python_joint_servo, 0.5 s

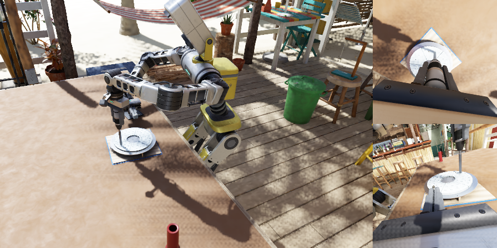R joints 63 49 -95 97 -10 47 -115, 379 -33 80, -14 98 -12, 99 15 0, 2. L joints 108 34 -102 93 -76 87 -85, 471 146 177, 0 0 -100, 62 -78 0, 33. Torso joints 326. Base. Camera 498 1232 873, -25 -79 -55, -96 28 4
right.servo_j([1.102, 0.862, -1.660, 1.692, -0.166, 0.814, -2.003])
right.gripper.move(0.002)
left.servo_j([1.884, 0.602, -1.788, 1.622, -1.318, 1.521, -1.487])
left.gripper.move(0.033)
torso.move(0.326)
base.move(0.000, 0.000, 0.000)

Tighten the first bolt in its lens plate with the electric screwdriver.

right.gripper.move(0.000)
left.servo_j([1.883, 0.603, -1.787, 1.622, -1.317, 1.520, -1.488])
left.gripper.move(0.023)
